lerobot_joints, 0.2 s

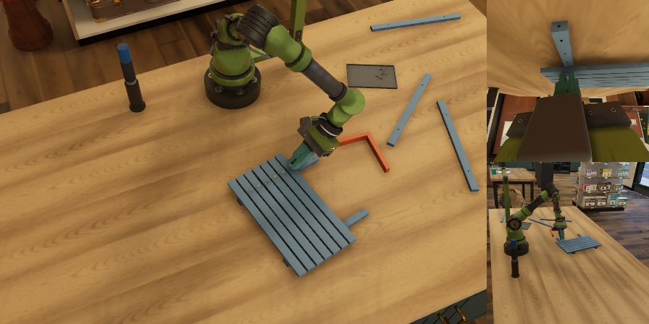R joints 12 44 48 114 -94 96 -59, 348 37 45, 3 -62 -78, 97 20 -13, 6. Camera 1026 -385 1171, -53 22 -82, 38 92 -1
{"j1.pos": 11.6, "j2.pos": 44.1, "j3.pos": 47.8, "j4.pos": 114.1, "j5.pos": -93.7, "j6.pos": 95.6, "j7.pos": -59.1, "grip.pos": 6}

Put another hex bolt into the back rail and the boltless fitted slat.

{"j1.pos": 11.6, "j2.pos": 44.3, "j3.pos": 47.6, "j4.pos": 114.3, "j5.pos": -93.8, "j6.pos": 95.3, "j7.pos": -58.8, "grip.pos": 0}
